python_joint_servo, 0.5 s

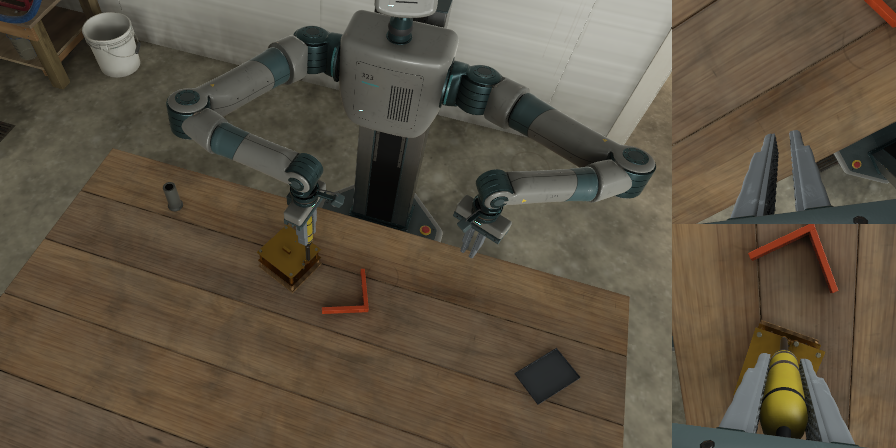R joints 98 29 -91 110 -82 90 1, 542 -86 220, -1 0 -100, 98 -18 -1, 31. L joints 100 66 -92 131 97 -93 -137, 446 330 218, 0 0 -100, -36 -93 0, 14. Torso joints 669. Base. Camera 1308 218 1468, -54 -16 -82, -32 95 2
right.servo_j([1.704, 0.500, -1.592, 1.918, -1.434, 1.569, 0.023])
right.gripper.move(0.031)
left.servo_j([1.742, 1.160, -1.603, 2.286, 1.700, -1.616, -2.387])
left.gripper.move(0.014)
torso.move(0.669)
base.move(0.000, 0.000, 0.000)

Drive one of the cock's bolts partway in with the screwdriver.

right.servo_j([1.706, 0.500, -1.596, 1.935, -1.446, 1.571, 0.041])
right.gripper.move(0.000)
left.servo_j([1.742, 1.159, -1.603, 2.286, 1.701, -1.617, -2.386])
